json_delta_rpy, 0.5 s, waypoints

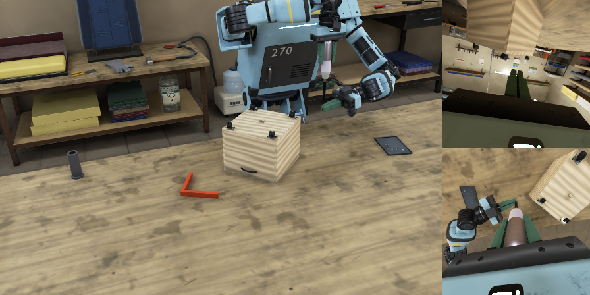R 494 -52 1150, 0 0 -100, 3 -100 0, 32. L 494 -43 965, 13 -98 -16, 99 13 0, 2. Base. Camera 1840 -810 1622, -85 23 -47, 28 96 -5

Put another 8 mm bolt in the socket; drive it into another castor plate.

{"right": {"position": {"x": -0.7, "y": 0.8, "z": -4.2}, "grip": 0.00}, "left": {"position": {"x": 0.3, "y": 0.4, "z": 0.3}, "rotation": {"roll": 0.5, "pitch": -0.3, "yaw": 0.0}, "grip": 0.00}, "base": {"forward": 0.0, "left": -0.1, "turn_left": 0.0}}
